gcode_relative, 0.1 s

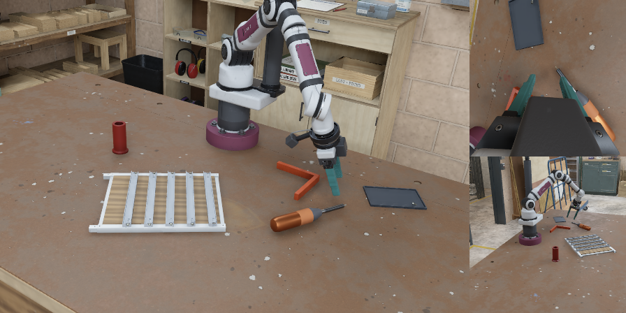R 190 423 79, -37 19 -91, 91 29 -30, 51. Camera 1260 738 690, -77 -44 -46, -52 85 6

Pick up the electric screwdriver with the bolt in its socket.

G91 G1 X1.1 Y-8.6 Z1.2 A-2.3 B3.3 C-5.6 S59.9
